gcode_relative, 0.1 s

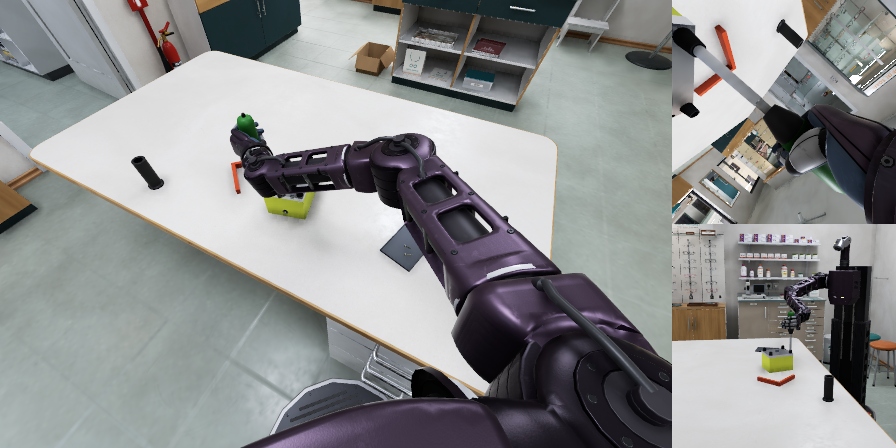R 718 -20 1001, 86 -50 -11, 49 86 -10, 0, tips 12 37 100, 17 38 104, 5 28 99, -10 38 102, -24 40 90. Base. Head -18 54. Camera 122 -24 1409, 56 -18 -81, -31 -95 0

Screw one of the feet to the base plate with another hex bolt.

G91 G1 X-0.6 Y-1.1 Z0.0
